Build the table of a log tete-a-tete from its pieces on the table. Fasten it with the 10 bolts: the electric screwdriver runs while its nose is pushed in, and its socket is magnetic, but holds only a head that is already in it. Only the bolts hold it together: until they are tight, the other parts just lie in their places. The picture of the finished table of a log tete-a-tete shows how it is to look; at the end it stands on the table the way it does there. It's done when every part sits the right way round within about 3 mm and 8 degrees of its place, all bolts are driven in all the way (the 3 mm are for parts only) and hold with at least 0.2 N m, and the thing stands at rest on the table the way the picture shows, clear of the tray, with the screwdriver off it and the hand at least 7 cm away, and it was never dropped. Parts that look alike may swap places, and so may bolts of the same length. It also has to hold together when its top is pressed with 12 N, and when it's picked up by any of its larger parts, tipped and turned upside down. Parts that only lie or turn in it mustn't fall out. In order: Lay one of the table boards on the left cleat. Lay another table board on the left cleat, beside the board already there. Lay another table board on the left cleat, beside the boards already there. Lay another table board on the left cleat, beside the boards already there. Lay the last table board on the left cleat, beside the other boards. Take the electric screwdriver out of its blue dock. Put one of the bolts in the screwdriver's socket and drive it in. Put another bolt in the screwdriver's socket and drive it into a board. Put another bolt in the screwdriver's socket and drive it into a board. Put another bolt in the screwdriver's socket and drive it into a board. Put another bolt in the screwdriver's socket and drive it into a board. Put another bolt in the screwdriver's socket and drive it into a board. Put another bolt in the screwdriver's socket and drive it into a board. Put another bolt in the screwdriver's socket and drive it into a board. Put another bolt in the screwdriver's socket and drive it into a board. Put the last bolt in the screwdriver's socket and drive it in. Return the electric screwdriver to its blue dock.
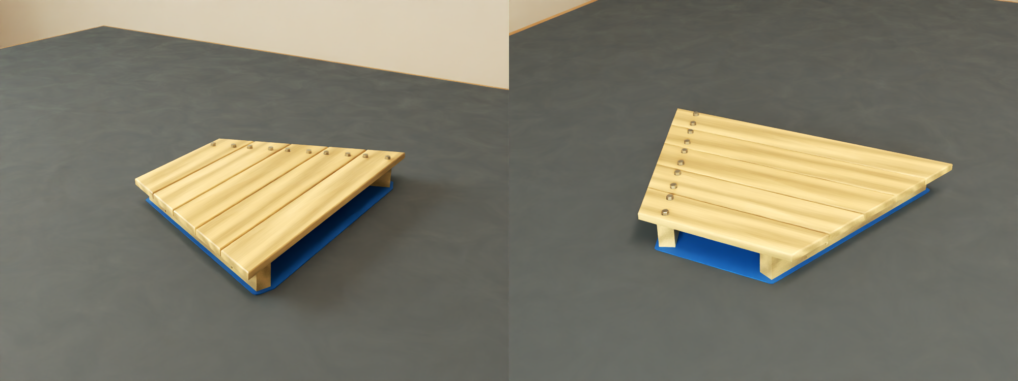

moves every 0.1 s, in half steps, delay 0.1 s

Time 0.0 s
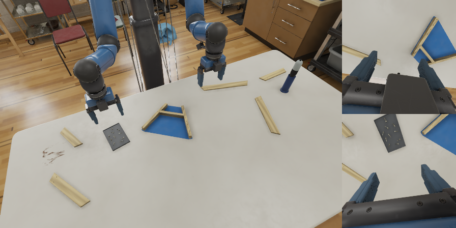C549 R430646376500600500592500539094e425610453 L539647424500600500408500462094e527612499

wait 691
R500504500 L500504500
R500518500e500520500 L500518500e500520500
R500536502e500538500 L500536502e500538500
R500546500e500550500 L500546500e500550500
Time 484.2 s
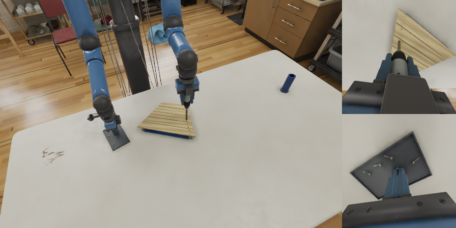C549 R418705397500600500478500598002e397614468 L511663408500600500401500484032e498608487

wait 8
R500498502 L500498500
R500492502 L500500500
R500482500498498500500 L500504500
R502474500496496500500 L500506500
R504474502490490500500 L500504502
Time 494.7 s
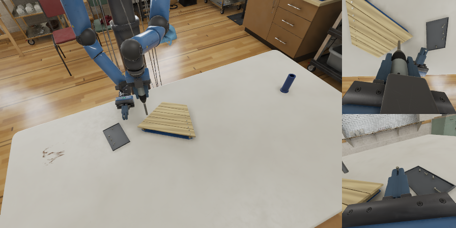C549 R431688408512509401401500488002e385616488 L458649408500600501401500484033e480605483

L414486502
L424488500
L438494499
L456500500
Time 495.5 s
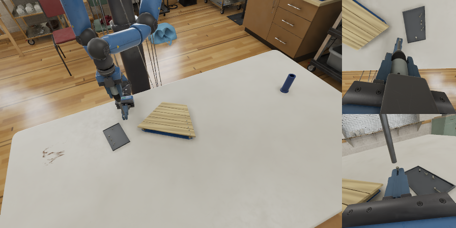C549 R431688408512509401401500488002e385616488 L431647408500600501401500484033e468599478

hold
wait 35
L500500500
L498504498
L498506498
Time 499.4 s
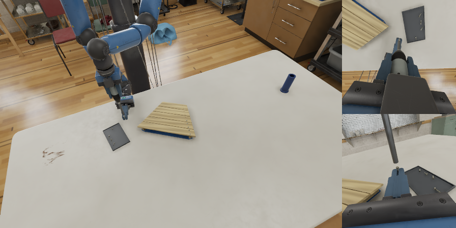C549 R431688408512509401401500488002e385616488 L431647408500600501401500484033e468599478

L498506498
R500498500 L500506500
L500504500
L500504500
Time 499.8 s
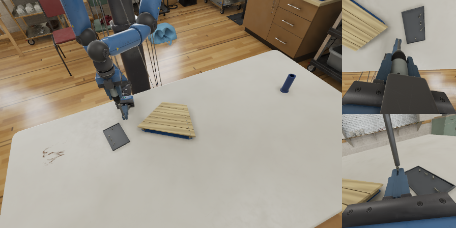C549 R431687408512509401401500488002e385616488 L431649407500600500401500484033e468599478

L500502500
L502502502
L502504502
L502506502
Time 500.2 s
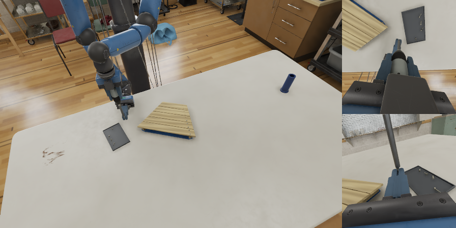C549 R431688408512510401401500488002e385616488 L431650407500600500401500484033e468599478

L500508502
L500510502
R500496500498500500500 L500512502
hold
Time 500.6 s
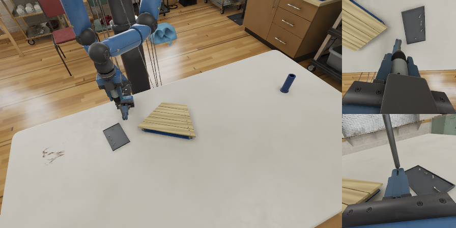C549 R431688408512510401401500488002e385616489 L431651407500600501401500484033e468599478

hold
hold
L500502502
L500500502
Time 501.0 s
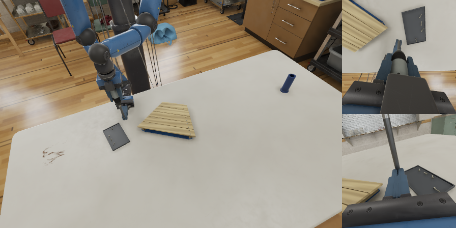C549 R431688408512510401401500488001e385616488 L431651407500600500401500484033e468599478

L500498502
hold
hold
hold
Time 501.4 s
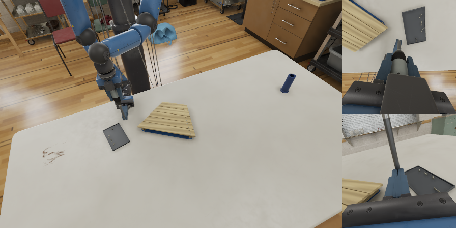C549 R431688408512510401401500488001e385616488 L431651407500600500401500484033e468599478

hold
hold
hold
hold
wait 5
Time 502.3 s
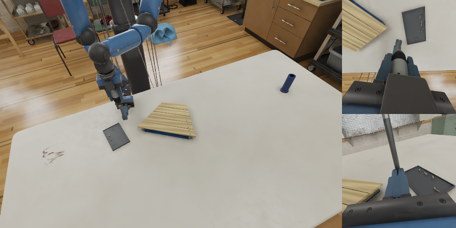C549 R431688408512510401401500488001e385616488 L431651407500600500401500484033e468599478

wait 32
R502498500500500500514
R502498500500500500508
hold
hold
hold
